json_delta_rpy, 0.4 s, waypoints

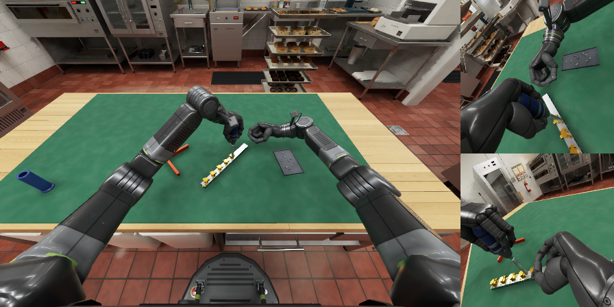R 587 -87 120, -45 78 -43, 86 51 2, 0, tips 17 43 106, 19 51 108, 7 45 63, -10 43 56, -22 41 51. L 557 -13 168, 0 -2 -100, -71 71 -2, 25, tips 16 -26 124, 24 -65 125, 7 -66 125, -10 -43 56, -22 -41 51. Base. Head 0 46. Camera 106 -1 593, 65 0 -76, 0 -100 0

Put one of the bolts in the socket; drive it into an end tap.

{"right": {"position": {"x": 0.2, "y": 27.4, "z": -2.7}, "rotation": {"roll": 5.8, "pitch": 4.9, "yaw": -0.4}, "thumb": {"thumb_x": 3.1, "thumb_y": 16.9, "thumb_z": -12.0}, "index": {"index_x": 3.0, "index_y": -15.8, "index_z": -11.3}, "middle": {"middle_x": -0.1, "middle_y": 0.0, "middle_z": -0.1}, "ring": {"ring_x": -0.1, "ring_y": 0.2, "ring_z": -0.2}, "little": {"little_x": 0.6, "little_y": 0.2, "little_z": 0.7}}, "left": {"position": {"x": -0.3, "y": 0.3, "z": 1.2}, "grip": 0.10, "thumb": {"thumb_x": 3.6, "thumb_y": -32.0, "thumb_z": -12.0}, "index": {"index_x": -3.3, "index_y": 17.0, "index_z": -5.9}, "middle": {"middle_x": -1.2, "middle_y": 15.7, "middle_z": -6.1}, "ring": {"ring_x": -0.2, "ring_y": -0.3, "ring_z": -0.3}, "little": {"little_x": 0.4, "little_y": 0.0, "little_z": 0.0}}}
